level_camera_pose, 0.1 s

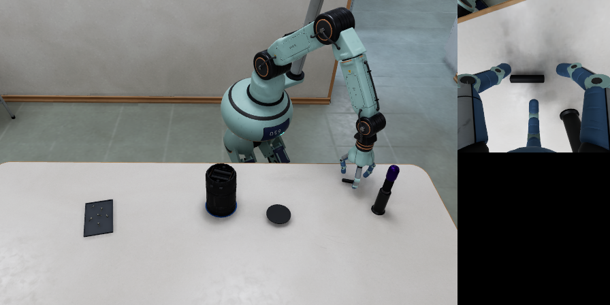R 491 1078 1080, 0 100 0, 72 0 -70, 77, tips 0 -46 147, 40 23 146, -40 23 147. Base. Camera 1109, 1 66 75, 100 -1 0
R623769520500600500572500430077t500500500i500500500m500500500 B500500500

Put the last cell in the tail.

R622771520500600500572500430054t500513489i489494488m511494487
